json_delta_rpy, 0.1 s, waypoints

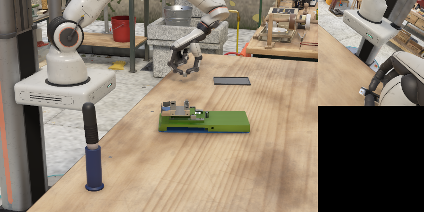R 441 287 794, 6 -19 -98, -95 -30 0, 3, tips 25 48 155, 26 80 157, 9 64 89, -14 61 79, -31 59 72. Base. Camera 963 -1733 1415, -28 90 -34, 95 30 0

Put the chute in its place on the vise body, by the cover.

{"arm": {"position": {"x": 7.2, "y": -10.3, "z": 25.0}, "rotation": {"roll": -0.1, "pitch": 0.2, "yaw": 0.3}, "grip": 0.00, "thumb": {"thumb_x": 0.9, "thumb_y": 6.1, "thumb_z": -2.9}, "index": {"index_x": 0.5, "index_y": -5.0, "index_z": -2.8}, "middle": {"middle_x": 0.0, "middle_y": 0.1, "middle_z": 0.0}, "ring": {"ring_x": -0.2, "ring_y": 0.4, "ring_z": -0.3}, "little": {"little_x": 0.7, "little_y": 0.0, "little_z": 0.0}}, "base": {"forward": 0.2, "left": -0.7, "turn_left": 0.0}}
